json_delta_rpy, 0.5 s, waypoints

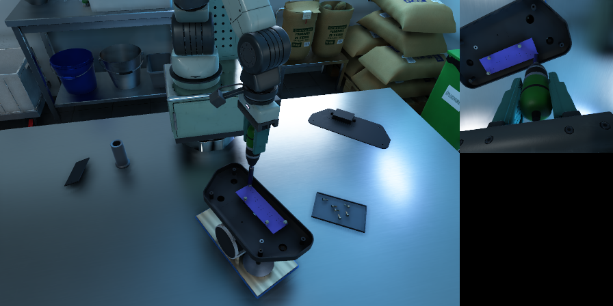R 370 58 1037, 0 -1 -100, -98 -22 0, 36. Camera 883 -114 1517, -70 16 -69, 20 98 2

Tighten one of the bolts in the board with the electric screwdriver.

{"arm": {"position": {"x": 0.1, "y": -0.1, "z": -5.6}, "rotation": {"roll": 0.2, "pitch": 0.0, "yaw": -0.1}, "grip": 0.28}}
